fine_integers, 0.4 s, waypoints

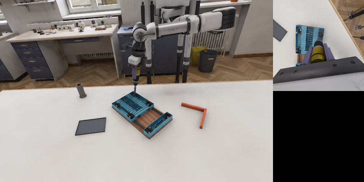R 579 -226 187, -9 -17 -98, -91 42 2, 33. Base. Camera 1264 -155 573, -81 -9 -58, -5 100 -8
57857,-22601,18729,15980,-25012,1345,3347,0,0,0

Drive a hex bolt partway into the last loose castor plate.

57848,-22593,18528,16022,-25005,1484,2383,2,-8,0
